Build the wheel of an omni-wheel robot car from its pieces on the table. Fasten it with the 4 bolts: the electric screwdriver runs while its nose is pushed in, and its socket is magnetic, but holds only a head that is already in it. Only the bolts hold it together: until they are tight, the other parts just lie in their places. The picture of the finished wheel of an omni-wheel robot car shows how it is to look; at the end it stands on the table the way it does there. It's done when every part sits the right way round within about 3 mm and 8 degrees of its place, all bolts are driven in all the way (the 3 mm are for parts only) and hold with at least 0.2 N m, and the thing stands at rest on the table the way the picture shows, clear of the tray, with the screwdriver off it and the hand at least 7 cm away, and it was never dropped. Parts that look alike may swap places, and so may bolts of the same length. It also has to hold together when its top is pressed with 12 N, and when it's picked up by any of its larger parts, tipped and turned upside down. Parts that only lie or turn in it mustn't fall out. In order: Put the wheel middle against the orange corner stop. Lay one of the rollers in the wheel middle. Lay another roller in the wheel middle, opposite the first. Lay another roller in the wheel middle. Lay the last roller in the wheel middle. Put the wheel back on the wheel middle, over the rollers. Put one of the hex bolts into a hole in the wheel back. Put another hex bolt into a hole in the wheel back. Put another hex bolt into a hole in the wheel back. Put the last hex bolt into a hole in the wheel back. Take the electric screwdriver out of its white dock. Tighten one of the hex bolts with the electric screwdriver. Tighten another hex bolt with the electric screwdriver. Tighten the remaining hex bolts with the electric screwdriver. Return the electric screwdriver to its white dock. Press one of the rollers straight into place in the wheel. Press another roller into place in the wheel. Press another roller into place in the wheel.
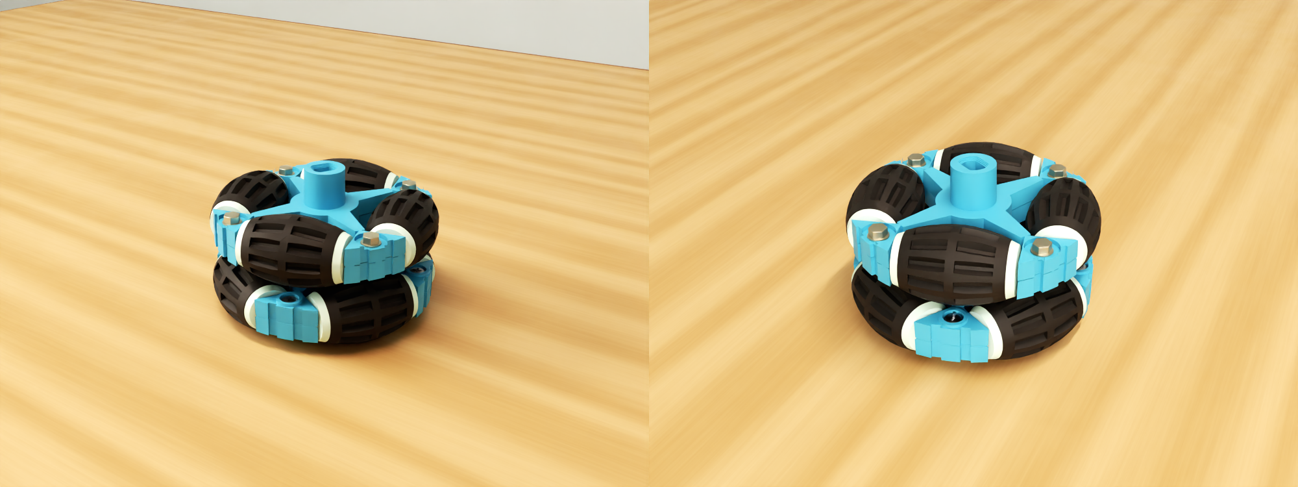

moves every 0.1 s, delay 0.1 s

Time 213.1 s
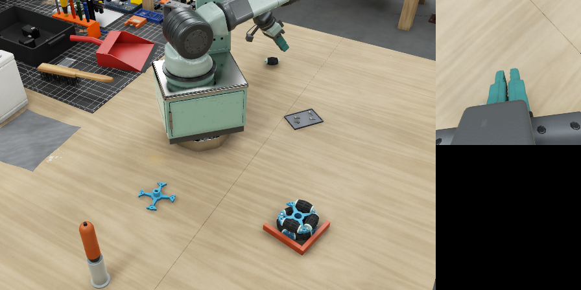C541 R569759685559581505536479409007e556666618

R508514504517517489500e501539501
R506515503512512492500e500536499
R502516502506506495500
R501511500502502498500
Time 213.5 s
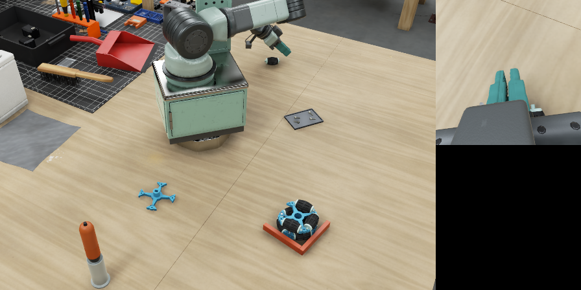C541 R572765687571570506510498401007e556682618

R500505500
hold
hold
hold
hold
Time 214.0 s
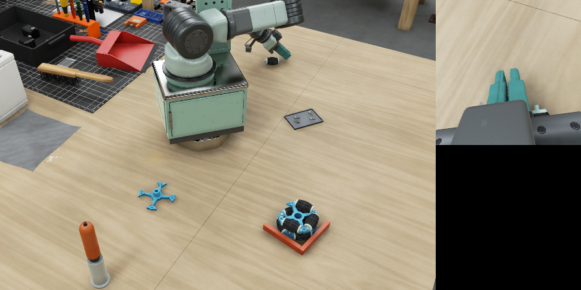C541 R572768687573568506508499400007e556685619

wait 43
R500497500
R499491499500500501500e503497495
R497483497500500505500
R491478494499500513500
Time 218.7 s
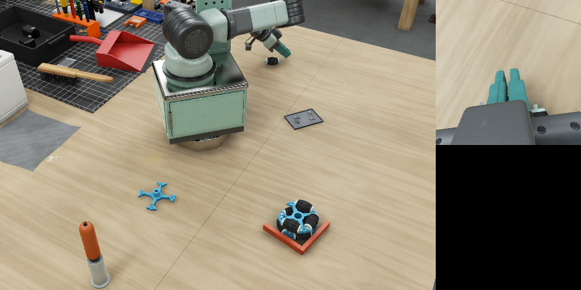C541 R572766687572569506509500400007e556685618

R486476491498500521500
R482480488498500526500
R481487486498500527500e513494471
R481493486497500528500
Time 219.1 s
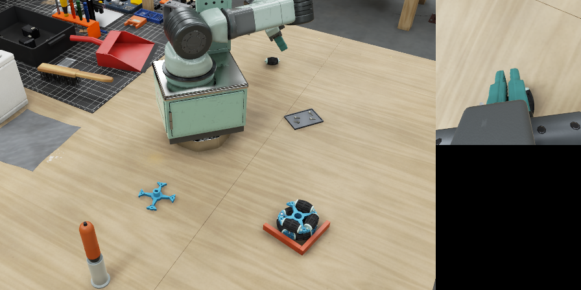C541 R566756683548588504509500400007e561677609

R480499486497500529500
R481507487498500527500e507517479
R484513488498500523500
R489518491498500515500
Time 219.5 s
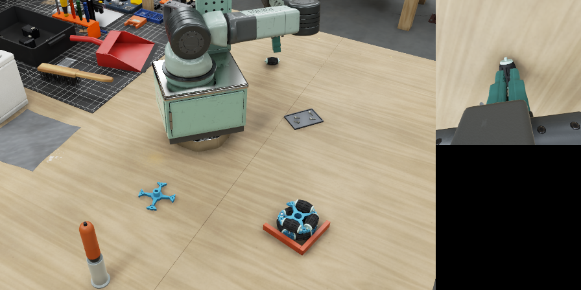C541 R558757677510600501509500400007e565680598

R495518496499500507500
R498515499
R499509501
R499505506500500500500e498507505
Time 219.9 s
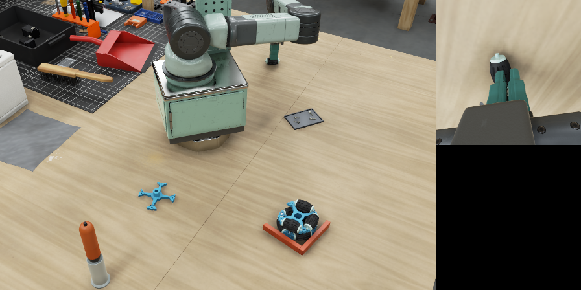C541 R556764675500600500509500400007e566686596

R499502511
R498500514
R499499515
R499499516
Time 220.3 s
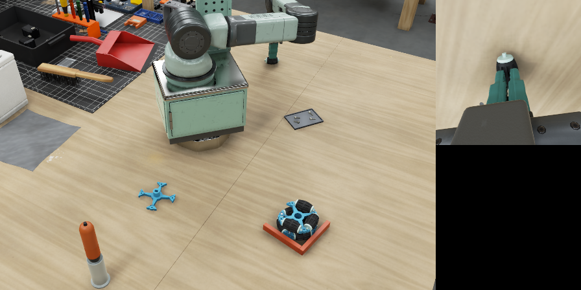C541 R555764680500600500509500400007e564687600

R499500515
R498501513
R498501510
R499500506
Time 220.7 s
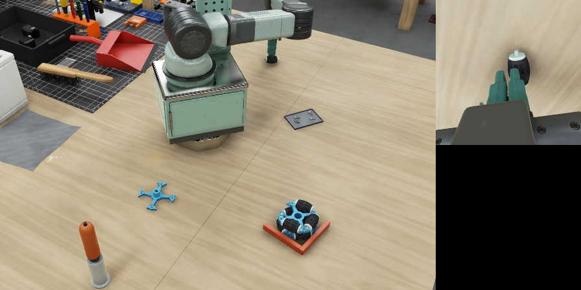C541 R555764686500600500509500400007e562687606

R500499503
R501496502
R501494500500500500537
R501496496e502501494
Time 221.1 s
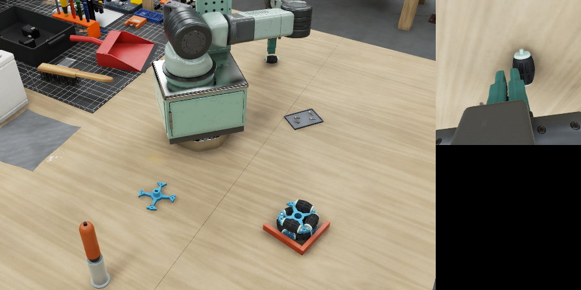C541 R555763688500600500509500400007e561687608

R502498493
R501499493
R501498494
hold
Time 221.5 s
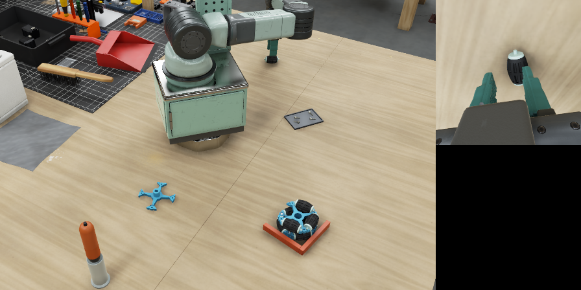C541 R555762685500600500509500400039e562687605

hold
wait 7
R500500500500500500464
R500496496500501500500
R499492491500502500500
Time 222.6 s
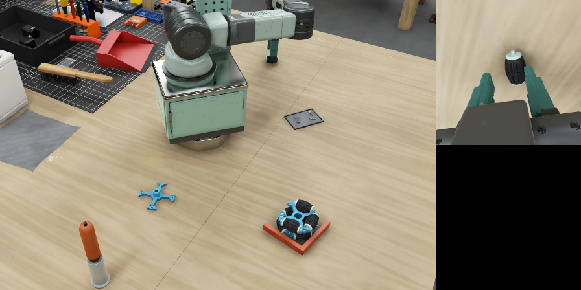C541 R555762684500600500509500400037e563687605

R499497490
R500506491500501500500
R500511495
R500510498
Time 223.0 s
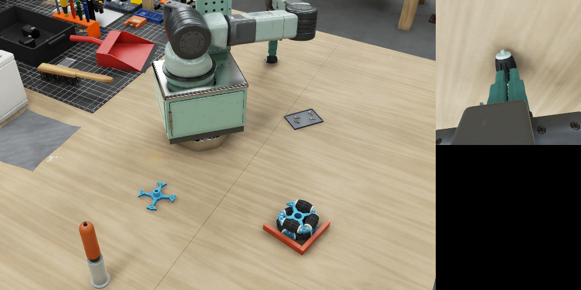C541 R555761681500600500507500400007e564686601

R500507504
R499504510
R499501512e495505511
R499501510
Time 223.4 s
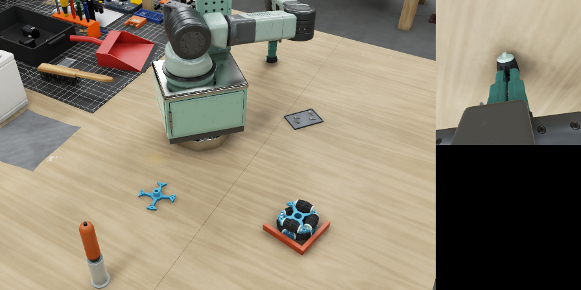C541 R555764683500600500507500400007e563687603

R500501507
R500500505
R500497502
R500493501500500500537
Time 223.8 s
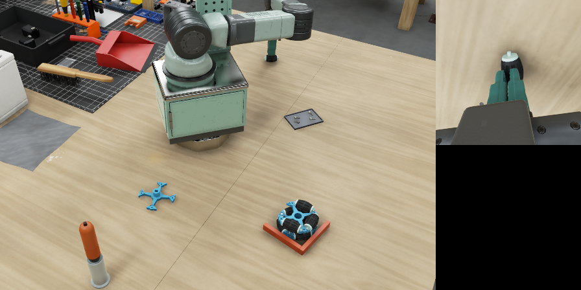C541 R555764686500600500507500400007e562688606

R501492498
R501495495
R501498496
R500499499
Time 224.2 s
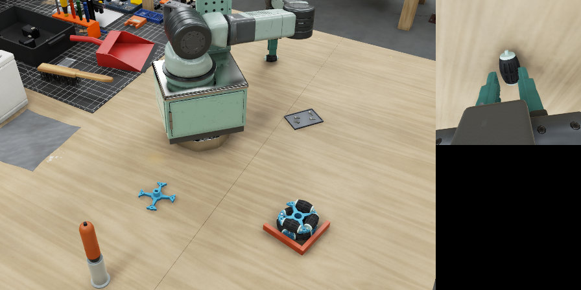C541 R555762685500600500507500400035e563686605

hold
hold
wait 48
R500504499
R499511499500501500500
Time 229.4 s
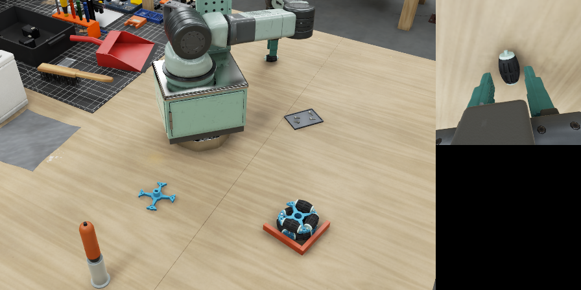C541 R555762685500600500507500400044e563686605

R499517499
R499518500501501500500
R500514500501500500484
R501507500500500500500
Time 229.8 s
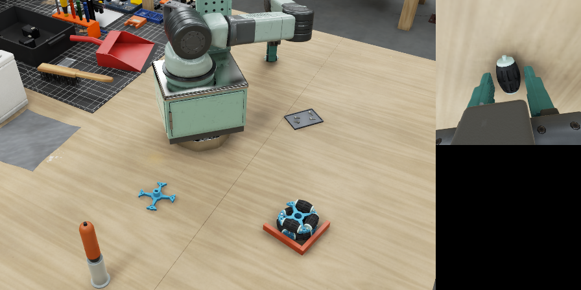C541 R555768684500600500506501400044e562689605

hold
hold
hold
R500500500500500500495
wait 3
Re498460513
hold
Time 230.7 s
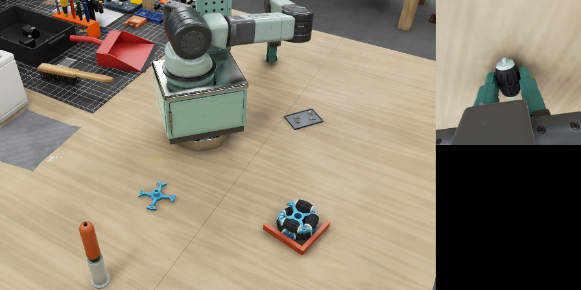C541 R555769684500600500506500400032e562690605

hold
hold
hold
hold
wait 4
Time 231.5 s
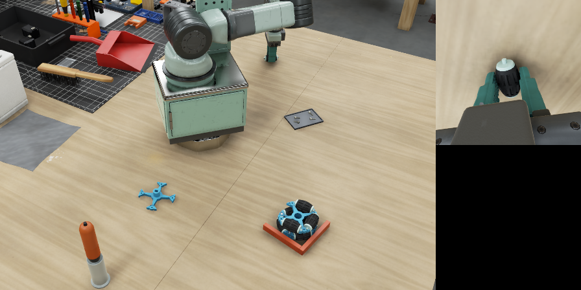C541 R555769684500600500506500400032e561680609

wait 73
R500495500
R501487500
R504478492500502499500
R507473480499504498500
R510477467497506497500e510479473
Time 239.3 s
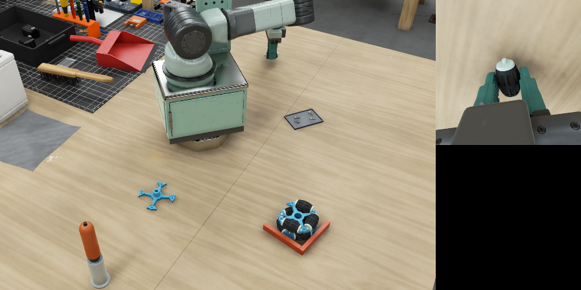C541 R555764683500600500505500400032e562676607

R513488456496508496500
R517495449496510496500
R519496446496510496500e508483460
R518495448497510495500
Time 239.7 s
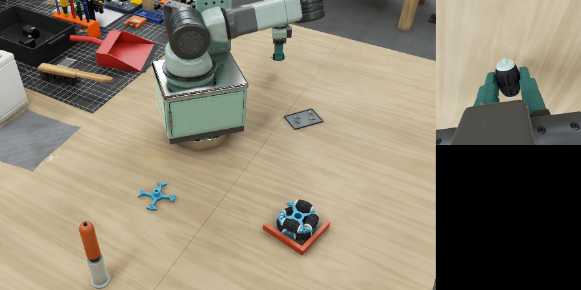C541 R561758665506600496493496400032e566667593

R516495449497510495500e504485463
R516494449497509495500
R516492448496509495500
R515492448497510495500e497482463
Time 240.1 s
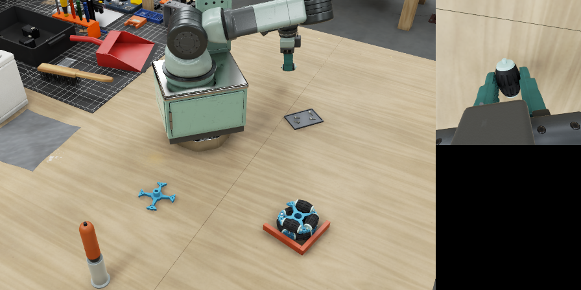C541 R567756646511599491480493402032e568660577

R515494447497511495500
R514495445497511495500e494486461
R512494444498512495500
R510494444498512495500
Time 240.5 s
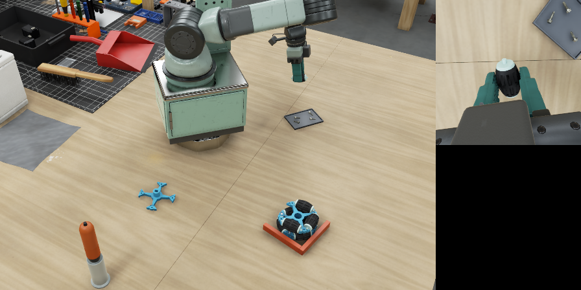C541 R574753621517597484463491407032e566653561

R510495445498512495500e487486462
R508495445498513496500
R506494443498514496500
R505495445498514495500e481488464
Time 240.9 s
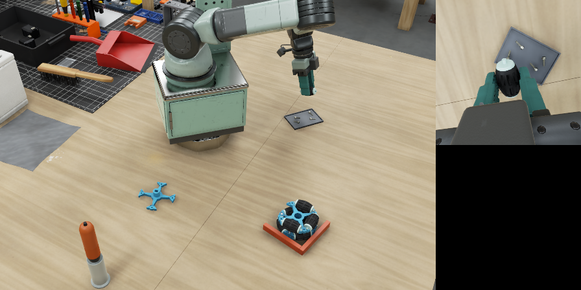C541 R578750597521595478446493416032e560646544

R506495447499514495500
R504496447499514496500
R502497447499514496500
R499498448500515496500e476493469
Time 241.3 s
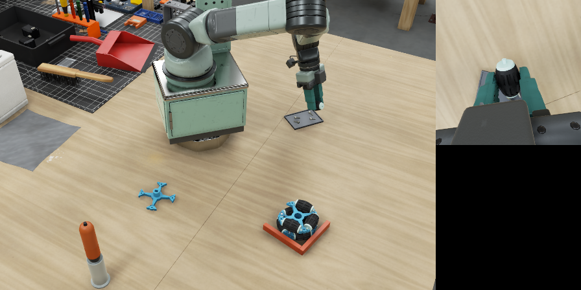C541 R580748573522594472429495429032e551641529

R497498446500516496500
R495497445500516497500
R493496446501516497500
R492497446501516496500e467494471
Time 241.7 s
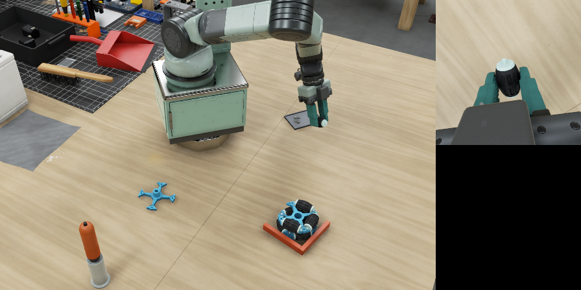C541 R579747550520593468415500447032e540638516

R491499447502517496500
R489499448502517496500
R486498448503517495500
R481499450504517495500
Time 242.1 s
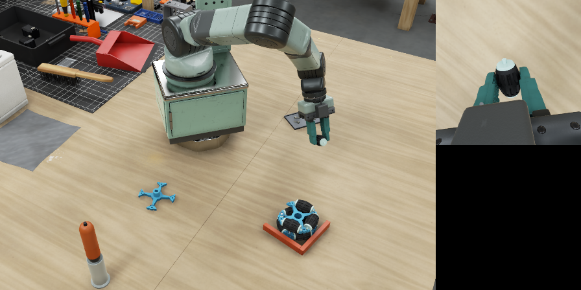C541 R575747528517592466405506470032e526635505

R477500454504518494500
R475500455505519493500
R474500455506519492500
R473502455507518491500
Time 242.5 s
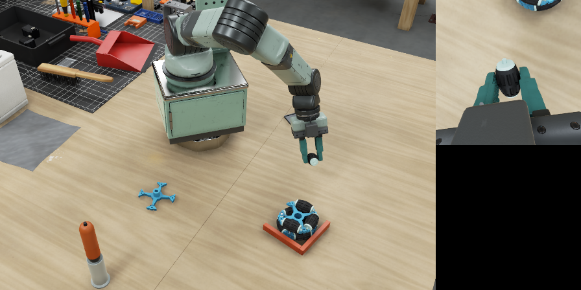C541 R566746507516593468401516497032e508633496

R472504458508519489500
R471505458509520487500e438511485
R472504459510520485500
R476511464510518486500
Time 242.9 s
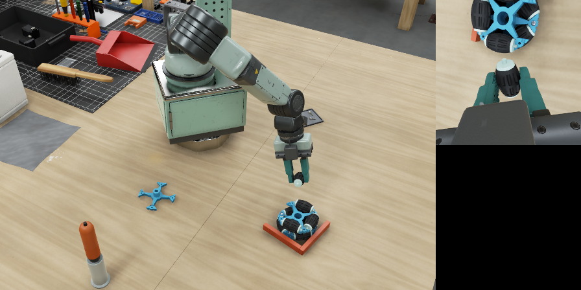C541 R554748488523594473408530527032e485635489

R482520471508514490500
R489524481505509494500
R497520491502503497500
R500514496
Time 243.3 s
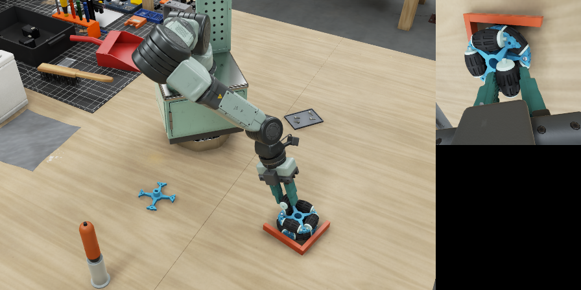C541 R546755476532592479422539549032e467645485

R501506499500500500500
hold
hold
hold
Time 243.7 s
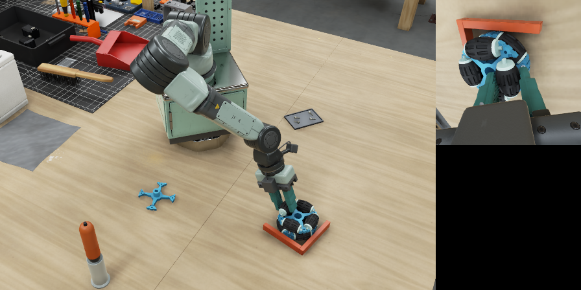C541 R546758475533592479423539550032e467649484

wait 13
R500500500501500500500
R499500501502499499500
R498500501503499498500
R498501501503499498500
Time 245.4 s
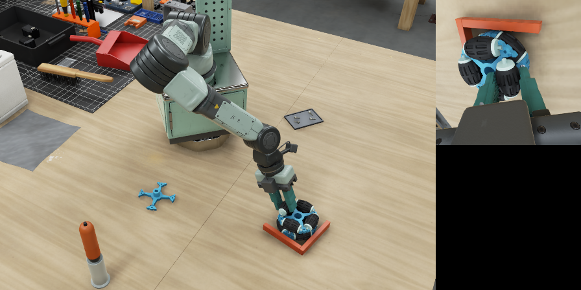C541 R545758475534592481422539550032e466649484

R499503500
R499506500
R500507500
R500507500
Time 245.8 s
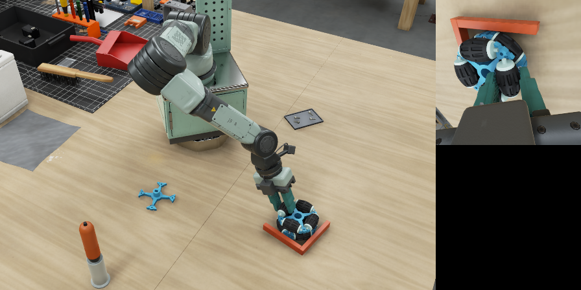C541 R545760475535592483423539550032e465650484

hold
hold
hold
hold
Re489513498
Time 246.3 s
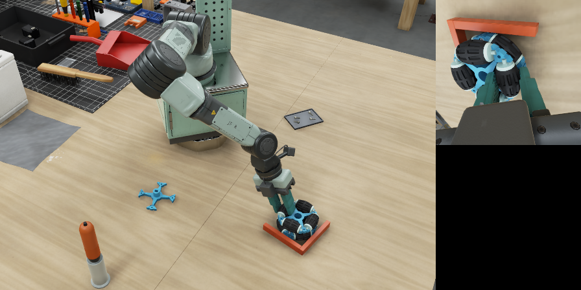C541 R545762475535592483423539550032e465652483

hold
hold
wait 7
R500500500500500500514
R500500500500500500508
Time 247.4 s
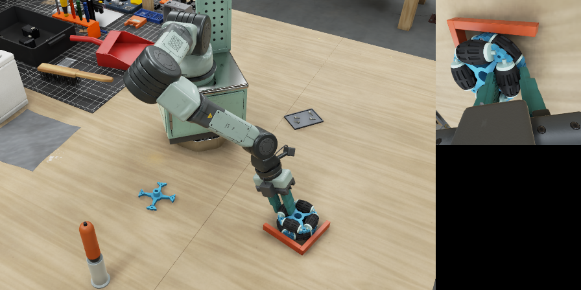C541 R545762475535592483423539550032e462655483

hold
hold
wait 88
R498496501
R496490502
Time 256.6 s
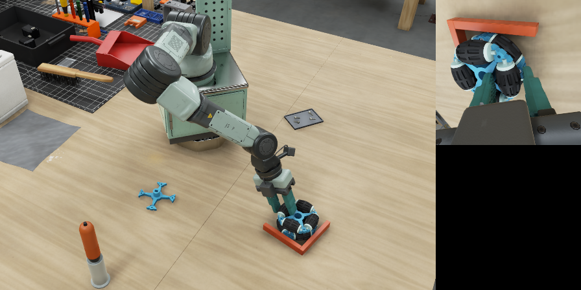C541 R545762475535592483423539550040e462655483

R496481502
R498474501500500500505
R490475500501501501500
R477481498503503503500
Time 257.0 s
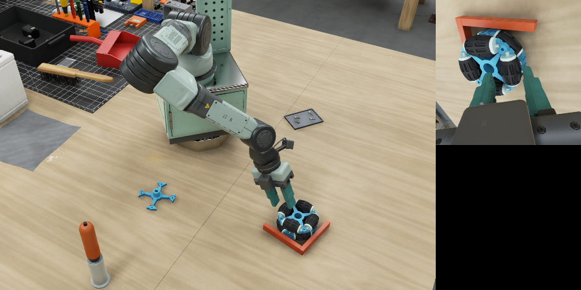C541 R544756476535592483423539550040e461648485

R463491499505505504500
R453498500505506504497
R449503500505507505500
R450506500505507506500
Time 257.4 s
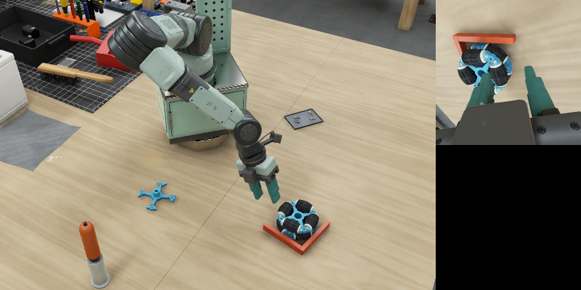C541 R529749476530594486424532557045e453637491

R450506501505507506500
R450504502505507505500e475493515
R450504502504507505500
R448506502504506505500
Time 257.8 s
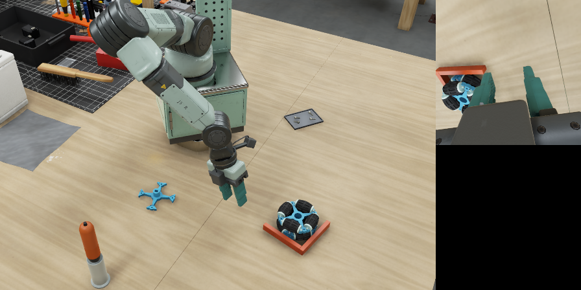C541 R510751476522597490428523566042e443633498

R448507505504506505500e476497516
R450507510504507505500
R451505517503506506500
R452503524503506506500e481491520
